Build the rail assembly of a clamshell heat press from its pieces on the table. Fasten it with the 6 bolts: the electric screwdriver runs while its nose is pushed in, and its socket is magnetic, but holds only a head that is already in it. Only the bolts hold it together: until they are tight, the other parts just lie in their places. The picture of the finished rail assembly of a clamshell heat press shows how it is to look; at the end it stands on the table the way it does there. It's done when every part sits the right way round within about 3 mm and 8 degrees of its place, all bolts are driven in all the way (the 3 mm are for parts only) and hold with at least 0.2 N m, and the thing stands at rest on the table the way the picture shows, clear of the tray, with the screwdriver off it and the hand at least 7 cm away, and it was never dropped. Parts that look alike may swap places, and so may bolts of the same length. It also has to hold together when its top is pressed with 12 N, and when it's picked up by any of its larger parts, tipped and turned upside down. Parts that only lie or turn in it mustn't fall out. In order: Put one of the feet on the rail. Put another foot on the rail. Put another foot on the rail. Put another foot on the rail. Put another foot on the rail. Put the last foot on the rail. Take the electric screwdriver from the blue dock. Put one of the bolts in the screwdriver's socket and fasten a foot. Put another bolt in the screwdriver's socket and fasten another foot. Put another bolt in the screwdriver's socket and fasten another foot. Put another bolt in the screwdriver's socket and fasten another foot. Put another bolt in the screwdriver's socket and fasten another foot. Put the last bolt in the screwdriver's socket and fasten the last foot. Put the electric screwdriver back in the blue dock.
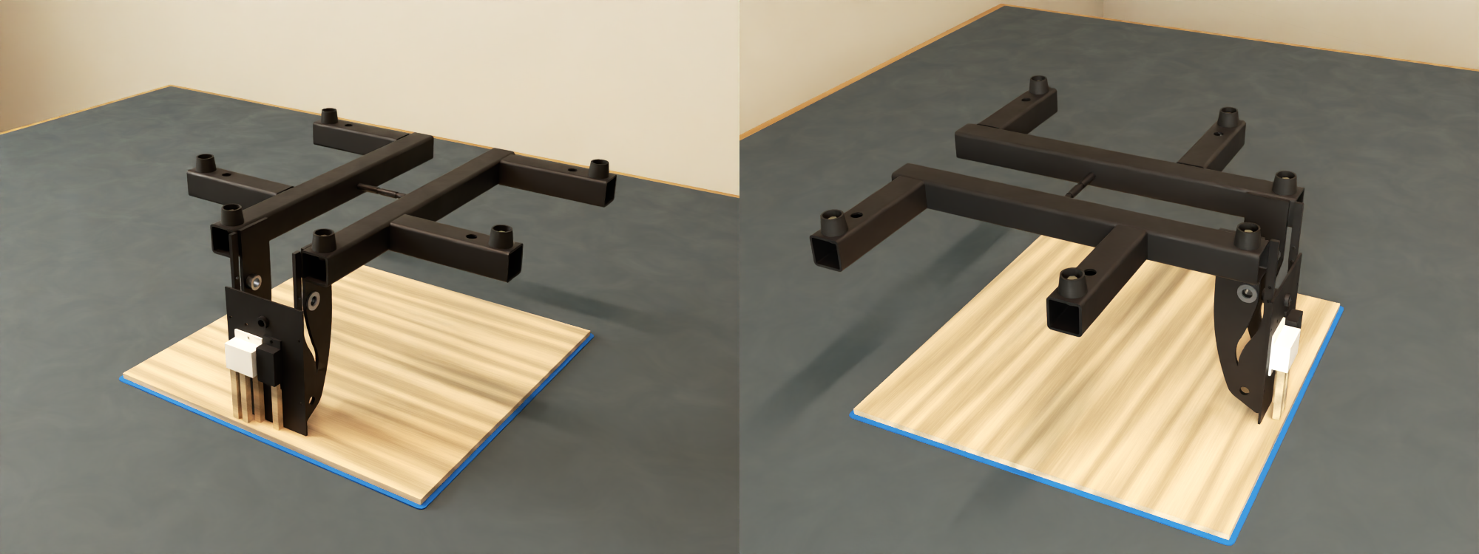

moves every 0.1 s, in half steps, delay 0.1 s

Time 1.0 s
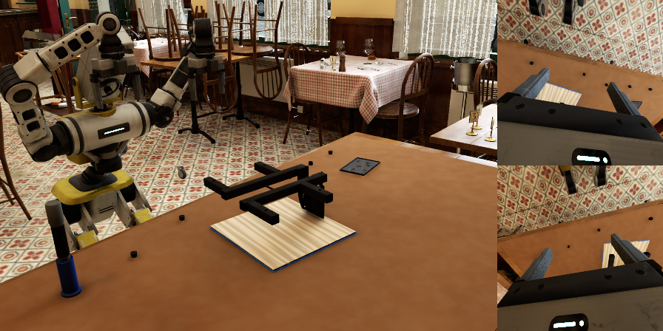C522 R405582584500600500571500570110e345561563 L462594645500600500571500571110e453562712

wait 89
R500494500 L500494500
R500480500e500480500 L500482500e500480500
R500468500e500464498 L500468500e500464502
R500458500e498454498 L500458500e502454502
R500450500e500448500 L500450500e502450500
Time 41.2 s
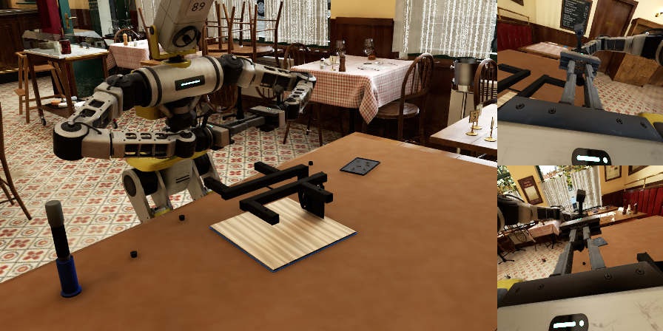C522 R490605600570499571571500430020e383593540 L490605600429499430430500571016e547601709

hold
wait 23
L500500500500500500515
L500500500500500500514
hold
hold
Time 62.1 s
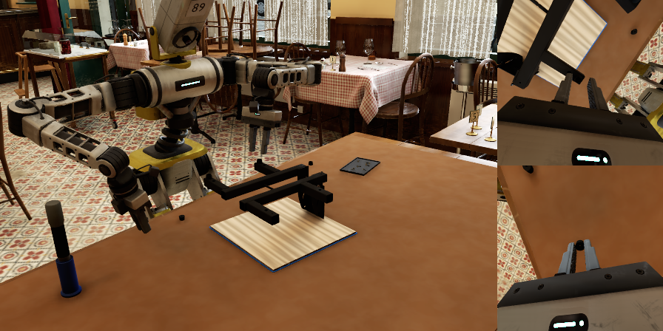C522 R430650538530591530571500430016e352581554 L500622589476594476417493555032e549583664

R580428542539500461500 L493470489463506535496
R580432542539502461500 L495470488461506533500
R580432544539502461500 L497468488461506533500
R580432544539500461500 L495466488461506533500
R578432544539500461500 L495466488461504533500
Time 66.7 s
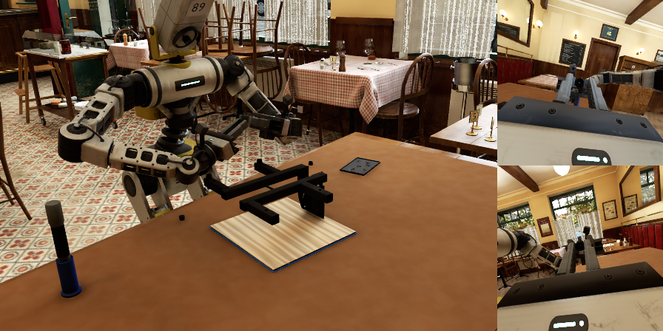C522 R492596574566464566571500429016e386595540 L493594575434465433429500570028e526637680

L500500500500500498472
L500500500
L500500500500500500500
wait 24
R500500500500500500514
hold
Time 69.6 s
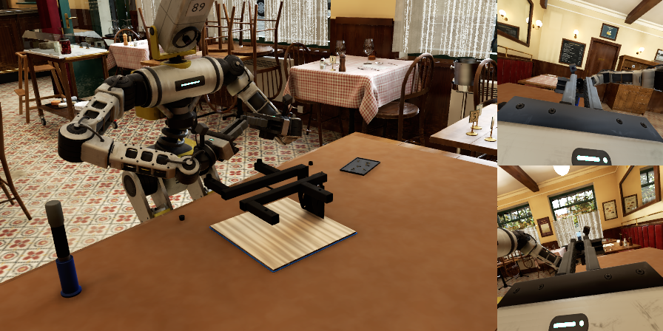C522 R492596574566464566571500429016e386595540 L493594575434465433429500570015e526637680

hold
hold
R496502496498500502500 L504500502502500500500
R485510485496500504500 L515498507506498498500
R468522478489500511500 L529496506512494495500
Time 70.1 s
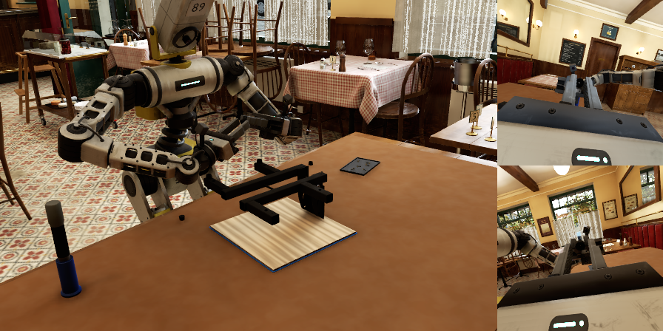C522 R490597573566466567571500429030e385594540 L494594576434467432428499570015e528636681

R449536484474500524500 L543504489521490490500
R432548497463500535500 L556514470529488488500
R427556510459500541500 L565522455535484485500
R427562518459500543500 L566530445539480483500
R427566522457498544500 L566534441541478483500
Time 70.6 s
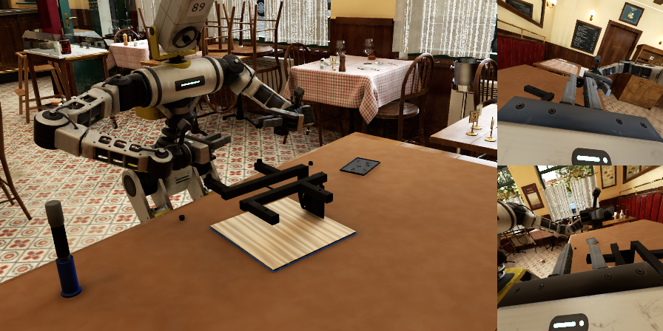C522 R475609572571506570571500429030e365583545 L507598568440492420421491560015e542620681

R430568524457498544500 L564534441541478485500
R436572523457498544500 L562536441539478483500
R439576521457498544500 L560538441539476483500
R443580519457500544500 L560542441539476483500
R447584514455500544500 L558542443537476483500e501428440
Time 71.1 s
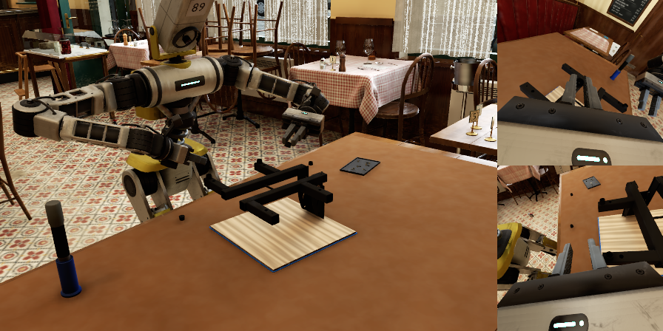C522 R456628579557559557571500430030e355580552 L525608552460531414408486537015e548598669

R453588512455500544500e521490486 L554542444537476485500
R458588507457500544500 L552542448535476485500
R464590503457500542500 L546542452533478483500
R468590499457500542500 L539542459529480486500
R476580496461500539500 L529538466525482488500
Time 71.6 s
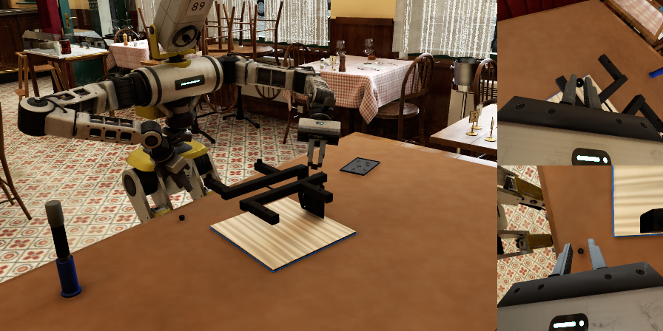C522 R445653581525594525571500430030e369579543 L540619538485562423401492513015e542585650

R486570495466500533500 L522538474521484490500
R492558495472500524500 L515536485515488491500
R496544494479500518500 L508532493511492493500
R498532498 L502524498
R498524500 L500518500
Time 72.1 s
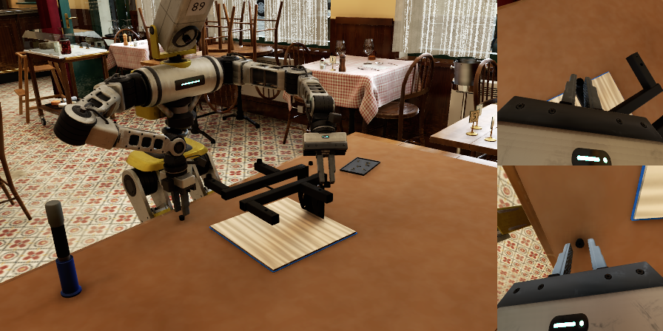C522 R442669580501600500571499430030e391584538 L545628533499574433400499500015e536584641

hold
R500502500500500500500
L498500500
hold
hold
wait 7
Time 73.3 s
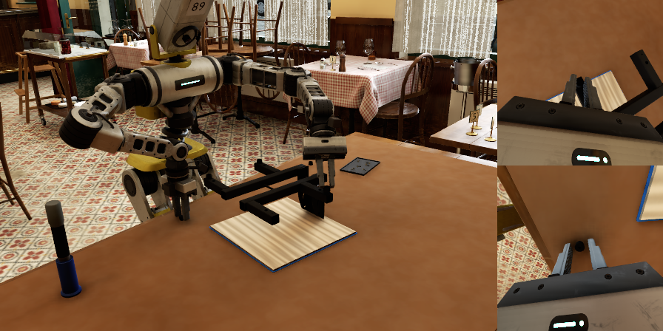C522 R441672580500600500571499430030e391585538 L544630533499574433400499500015e536585641

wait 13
L500502500
L498504498
L498506498
L500506500
hold
L500502500
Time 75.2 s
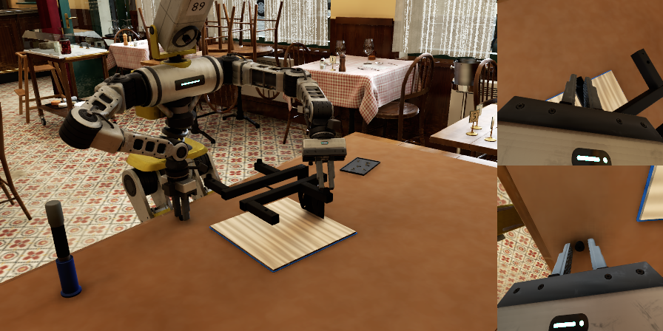C522 R441672580500600500571499430030e391585538 L544631533499574433400499500015e536585641

hold
hold
L500500500
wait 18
R500500500500500500470 L500500500500500500515
hold
hold
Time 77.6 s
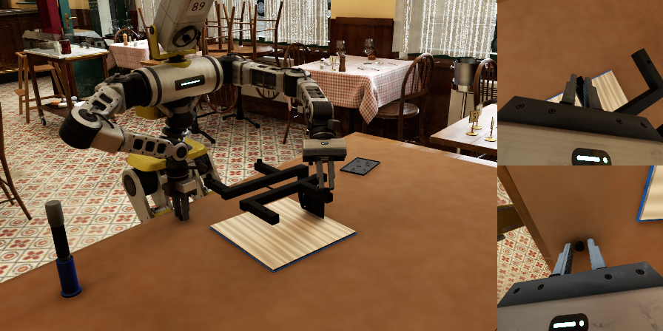C522 R441671580501600500571499430017e391585538 L544631533499574433400499500030e536585641

hold
R500498500
R502484502504500496500 L500486500
R504464502509500491500 L498468502
R508440503523500480500 L487454513492508505500
R514420503534500469500 L474450530483520509500
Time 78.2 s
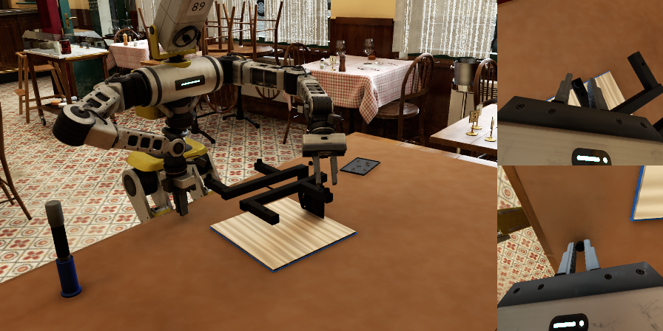C522 R442664580508599508571500430017e382581539 L543625534496572431400497503030e538583643

R526410502539500461500 L462452549475528512500
R536406499541500459500 L449458562469530514503
R545408490541500459500 L443466569467530517500
R551410486543500458500 L441470571467530517495
R559412483543500458500 L439474571467530515500
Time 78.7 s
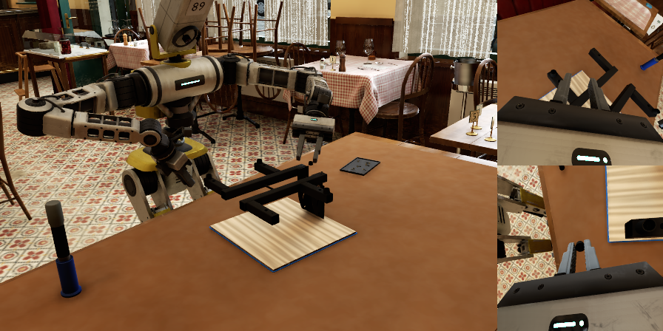C522 R452638579543579543571500430017e358579549 L529614550468549419406489531028e549592667

R565416481543500456500 L437476571467530515500
R573422478543500456500 L435478571465530517500
R576426476543502458500 L435478569463528517500
R578432478543502458500e552512474 L439480565465524515500
R579440482541500459500 L443482561469522512500
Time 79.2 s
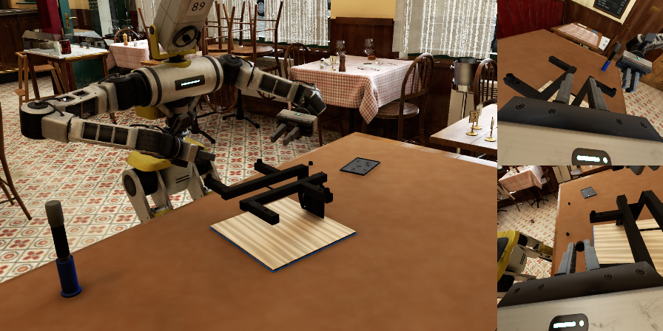C522 R472617573567534566571500429017e365581545 L512607570442516420418492557028e547610685

R575452486535500463500 L446486550471520512500
R568460493532502469500 L449492540475516512500
R556470502528502474500 L454492528479514510500
R545480508522500478500 L459494515483512507500
R533488513515500485500 L470498500488508505500
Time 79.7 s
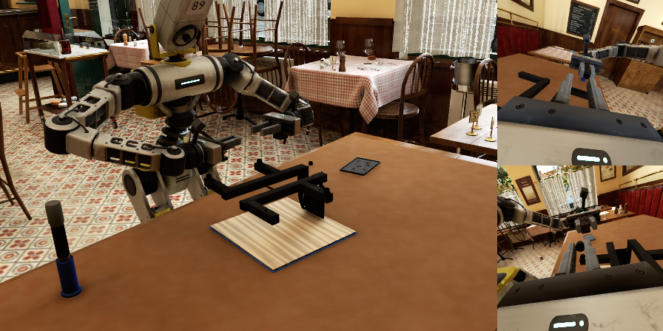C522 R489607572571495570571500429017e380591541 L499604579431493428428499569028e539623689

R521492514508500493500 L479500492494504502500
R511496509504500498500 L487502491
L496502496
hold
hold
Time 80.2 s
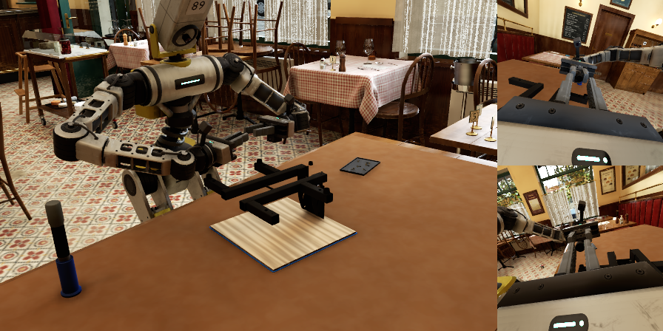C522 R492605574570489570571500429017e383594541 L496605578430490430429500571028e538625687

hold
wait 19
L498500498
L491500491498500502500
L485502485498502502500
L485504485
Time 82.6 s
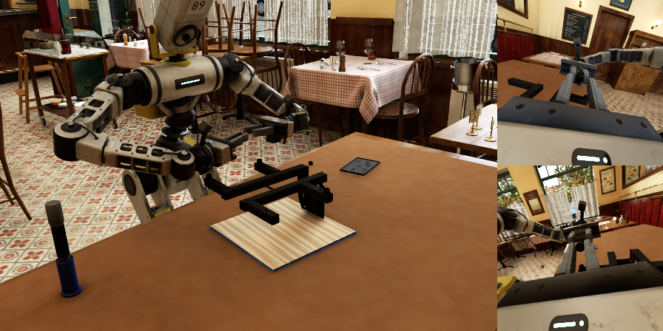C522 R492605574570489570571500429017e383594541 L494605576429489430430500571028e537626685

L489502489
R500500502 L493500492
L496500494
hold
hold
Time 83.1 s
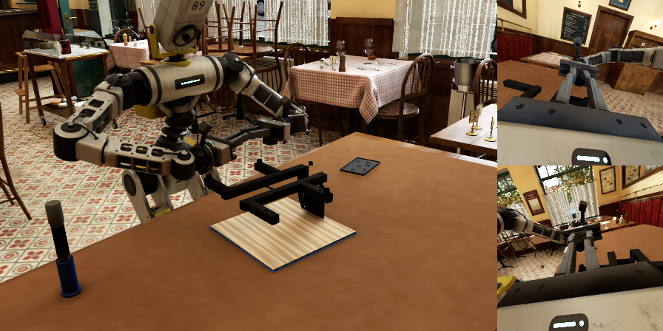C522 R492606574571489570570500429017e383594541 L492605574429489430430500571028e536626683

R500500500 L500502500500500502472
hold
hold
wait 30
R500500500500500500515
R500500500500500500513
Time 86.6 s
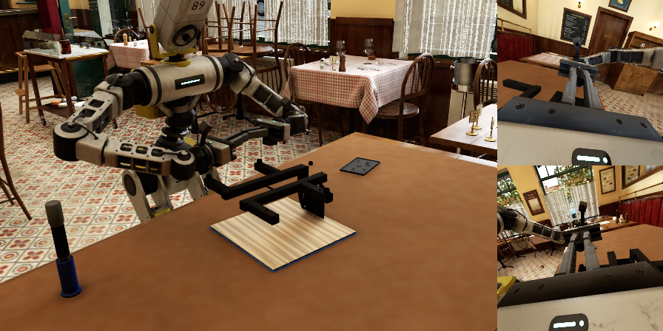C522 R492606574571489570570500429017e383594541 L492605574429488430430500571015e536627683

hold
R500500500 L500498500
R492502495498500500500 L506498504502500498500
R474506482494498500500 L517500511508500493500
R472514502484494503500 L529506512517500487500
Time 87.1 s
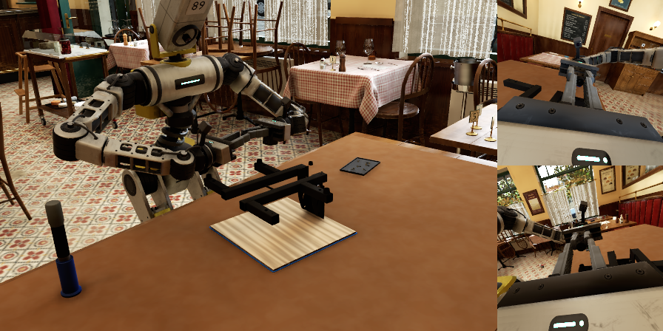C522 R490606573570490570571499429030e381593541 L494605575429491430430499571015e538624684

R482526550469490509500 L543512505526498480500
R497536587457486513500 L554518496534498475500
R506540598453484514500 L558520491536496473500
R512542597453480514500e559452485 L557522487536496471500
R514546595455478514500 L557522483538496471500
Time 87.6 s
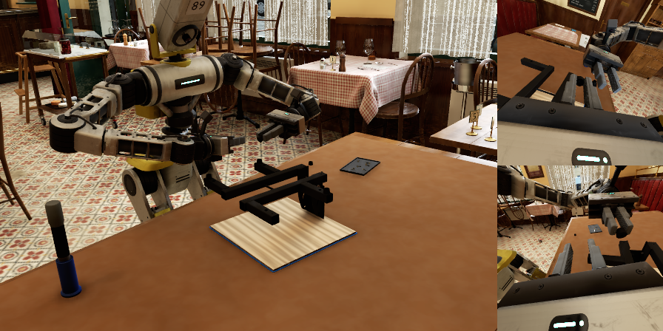C522 R488615591561522576579484441030e387585539 L507609575432525431428495569015e548606683

R515552591455476514500 L557520483538494471500
R513556587455474514500e619422505 L557522483536494471500
R513560585457474513500 L559522485536494471500
R512566581457472515500 L557522485536494471500
R512572573459470515500 L555522484536492471500
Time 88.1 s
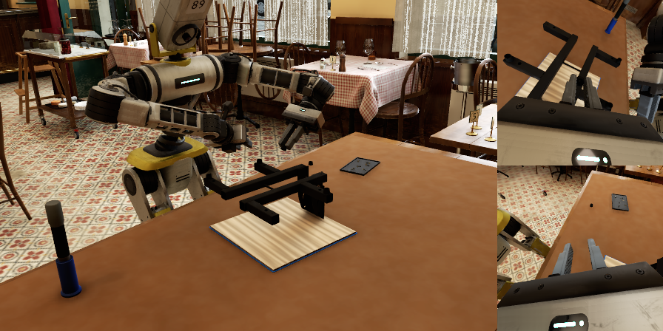C522 R492632618534564569594477475030e421565543 L524616570450568446422492562015e550590671

R509580565461470515500 L555526484534492469500
R506586556463468517500 L555526484534492469500
R504588546465468517500e612492599 L555526484534492469500
R503584534469470516500 L551528486532492471500
R500578520473472514500 L543528491528494474500
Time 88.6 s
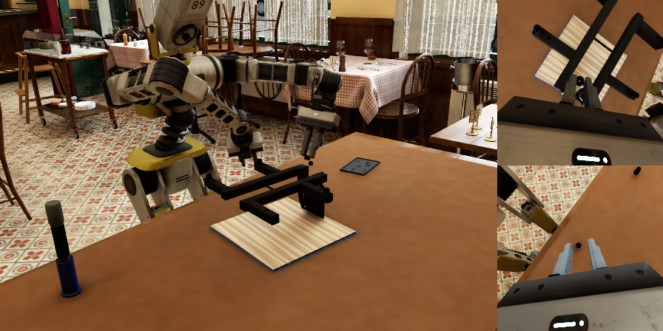C522 R494653631507586551599488508030e454560567 L538623566473591467416495554015e545580654

R497568510479476512500e548544548 L534526493522494478500
R496558504483482509500e530552528 L520526496517496483500
R498546500489488507500 L510524497511498489500
R498534500e508534505 L504520500506498496500
R500520500 L500514500
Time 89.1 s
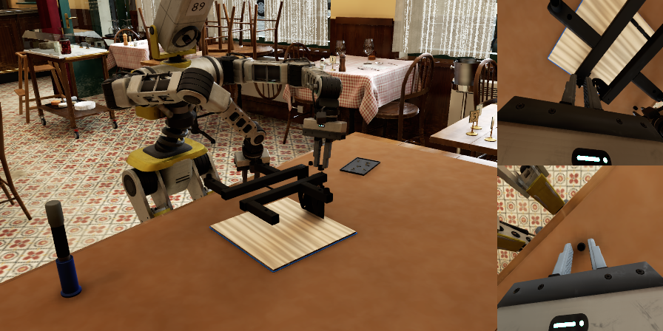C522 R494670633490593536596500526030e462572574 L545629565489598482414500550015e539579645

R500508500
hold
hold
hold
hold
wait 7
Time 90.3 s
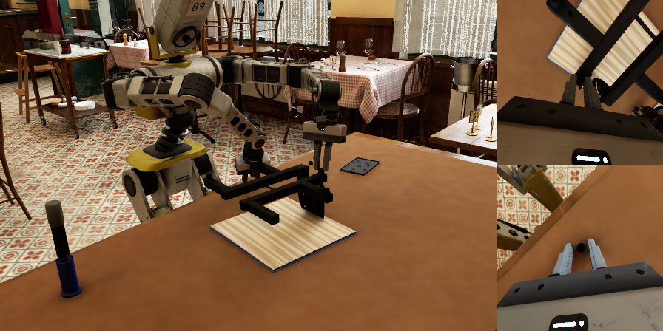C522 R494671633490593536597500526030e462573574 L545631565489598483413500550015e539579645

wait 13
L500502500
L500504500
L500506500
L500506500
L500506500
hold
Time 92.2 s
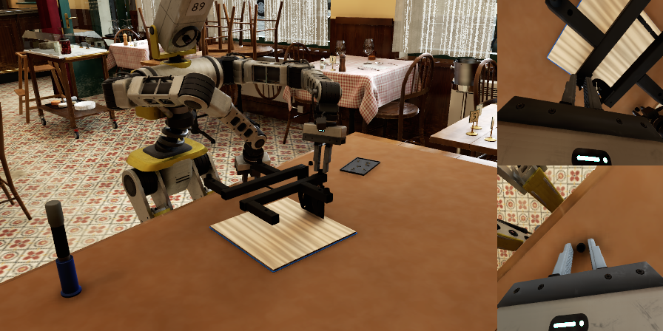C522 R494671633490593536596500526030e462573574 L545632565489598482413500550015e539580645

hold
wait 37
R500500500500500500470 L500502500500500500515
hold
R500500500
hold
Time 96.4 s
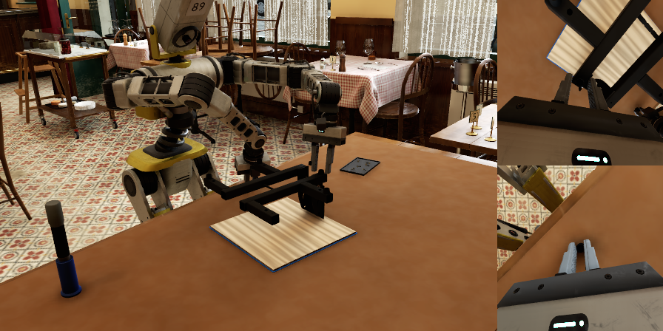C522 R494671633490593536597500526015e462573574 L545632565489598482413499550030e540580646

R500494500500502500500 L500494500
R500474500498506500500e493488489 L500478500
R502450496496512500500 L500462506
R503428490494522502500 L502454530502500498500
R505412482492530503500 L504460556504500498500
R506404469492534503500 L506476578
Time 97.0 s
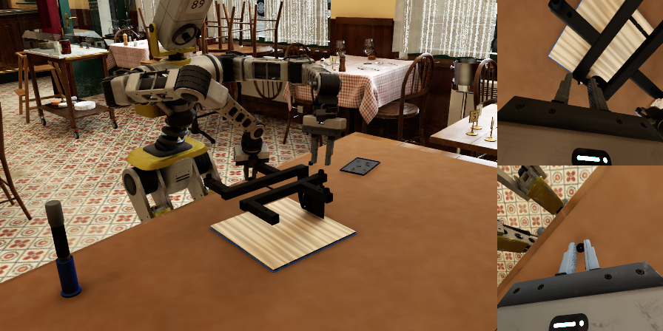C522 R494659632494594534599501513015e458559572 L545624569490598483413500550030e543574652

R505404457492534503500 L505496592504500500500
R508410445492534503500 L506508596506500498500
R509418435494534502500 L503514594
R510426425494536502500 L503520594504500500500
R511434417494536500500 L505524592506500500500
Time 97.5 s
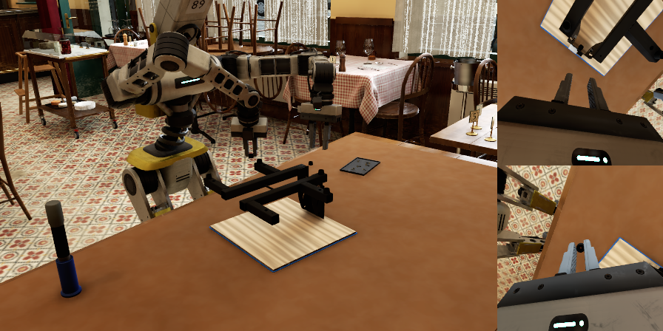C522 R496632615504596527597503476015e443541566 L547625597493599486413500550030e552575676

R511442409494534500500 L505526592
R511450405496534500500 L505528594504500498500
R512460403496536498500e451484484 L507530594506500498500
R512466399496536498500 L505532590e492504581
R512470397498536498500 L505532590506502500500
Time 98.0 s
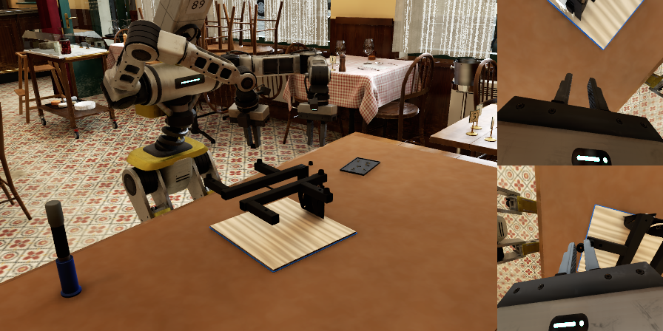C522 R499619591512597521585501448015e429535560 L548632620494599490413500550030e552578700

R512476397498536496500e468508480 L505532590
R512484395498534496500e470524474 L505536590504500498500
R512486393498534496500e473534468 L507536590504500498500
R512492393500536496500 L505536588506500498500
R514498393500536496500e488538471 L505540586
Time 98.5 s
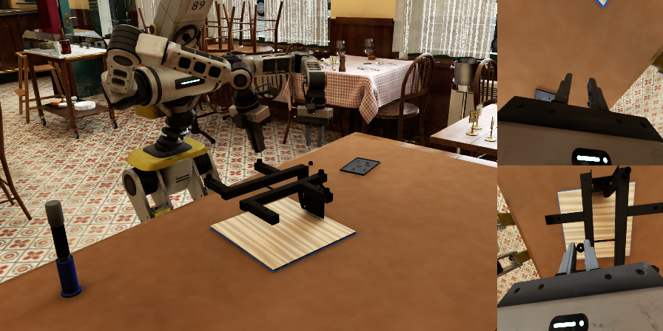C522 R502614562521597514563498422015e421541553 L550641645496600493414500550030e545581722

R514502393500536496500 L507540586504500498500
R512508393500536494500 L505544586506500498500
R514512395502536494500 L503546584
R514516395502534494500 L502548578504500498500
R514522399501534492500e517550485 L504550572504500498500
